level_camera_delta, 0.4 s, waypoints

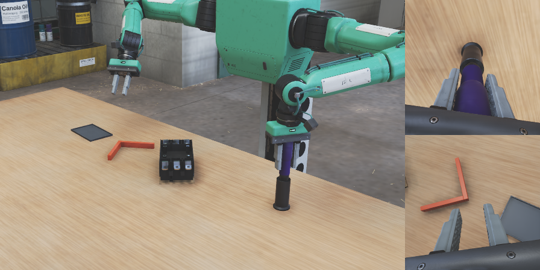R -296 541 1792, -14 75 -64, -98 0 22, 30. L 233 584 1271, 0 100 0, -96 0 -30, 35. Camera 1479, 0 37 93, 100 -1 0

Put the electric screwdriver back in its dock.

R500500500500500500500 L500509501500500500519
